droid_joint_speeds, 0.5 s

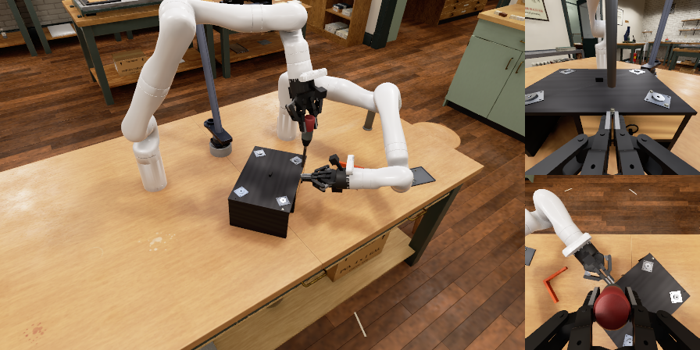R joints 40 30 -33 66 38 80 108, 447 100 360, 39 1 -92, 1 -100 -1, 36. L joints -18 83 -53 59 -8 99 120, 466 117 137, -74 -63 -23, -65 76 0, 3. Camera 1112 -519 932, -62 42 -66, 54 84 2

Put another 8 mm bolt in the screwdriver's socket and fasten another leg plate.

[0.01, 0.00, 0.00, -0.06, 0.00, 0.06, 0.03, 0.70, 0.01, 0.03, 0.15, -0.52, 0.01, 0.40, -0.29, 0.97]
